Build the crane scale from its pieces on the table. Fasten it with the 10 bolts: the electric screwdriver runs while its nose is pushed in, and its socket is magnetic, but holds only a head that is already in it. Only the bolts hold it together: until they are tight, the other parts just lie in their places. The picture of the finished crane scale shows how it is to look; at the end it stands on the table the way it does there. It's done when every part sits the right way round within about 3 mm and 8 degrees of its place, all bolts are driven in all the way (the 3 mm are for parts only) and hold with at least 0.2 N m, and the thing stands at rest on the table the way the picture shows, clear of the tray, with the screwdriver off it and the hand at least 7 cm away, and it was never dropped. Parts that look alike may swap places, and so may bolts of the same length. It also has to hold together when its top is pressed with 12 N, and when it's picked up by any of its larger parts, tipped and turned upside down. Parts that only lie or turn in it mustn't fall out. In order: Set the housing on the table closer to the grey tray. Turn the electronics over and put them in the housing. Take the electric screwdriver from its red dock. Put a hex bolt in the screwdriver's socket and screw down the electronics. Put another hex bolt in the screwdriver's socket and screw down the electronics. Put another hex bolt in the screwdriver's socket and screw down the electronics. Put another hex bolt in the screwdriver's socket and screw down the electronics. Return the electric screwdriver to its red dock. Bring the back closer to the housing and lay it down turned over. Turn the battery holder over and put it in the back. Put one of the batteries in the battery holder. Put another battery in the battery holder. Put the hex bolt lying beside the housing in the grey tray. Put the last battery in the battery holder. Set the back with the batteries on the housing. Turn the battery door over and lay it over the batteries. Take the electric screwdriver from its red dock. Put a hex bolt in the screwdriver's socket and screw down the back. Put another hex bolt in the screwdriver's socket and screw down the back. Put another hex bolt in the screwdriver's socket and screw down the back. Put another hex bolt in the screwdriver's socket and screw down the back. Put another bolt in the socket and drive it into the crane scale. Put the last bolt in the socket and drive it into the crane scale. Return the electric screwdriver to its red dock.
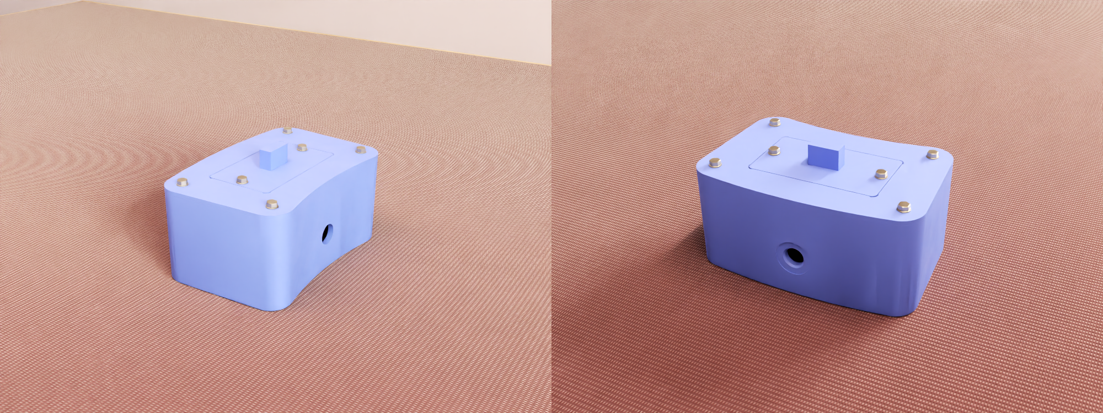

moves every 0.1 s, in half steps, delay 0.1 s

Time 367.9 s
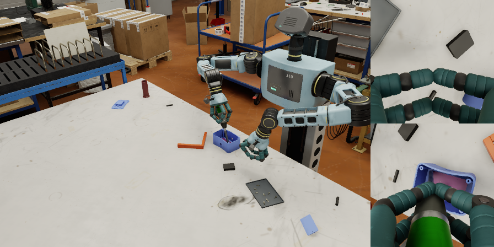C531 R531700589516588456431542558000t521497625i519508628m481509628r481487630e516663687 L554714529473595517418468548000t519508606i519494605m481493605r481507605e641646499

R485434524506500501500 L495518442520378471500
R486418508523500508500m500471480 L495518442519378473500i500499501
R489406492541500518500 L495516442517378475500e472494507
R493396474554500525500 L495516440515376476500
